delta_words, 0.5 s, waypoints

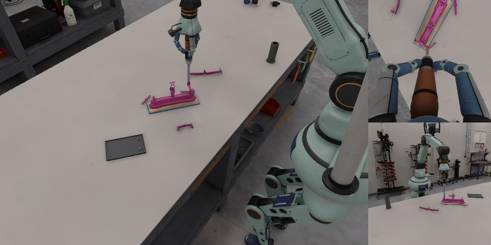R 13 608 968, -2 100 0, -28 -1 96, 22, tips 0 -26 145, 14 6 142, -15 7 142. Base. Camera 836, 0 73 69, 100 1 0

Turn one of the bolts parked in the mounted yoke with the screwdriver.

R right 5 cw 48 close 15t500531483i484482486m517480485
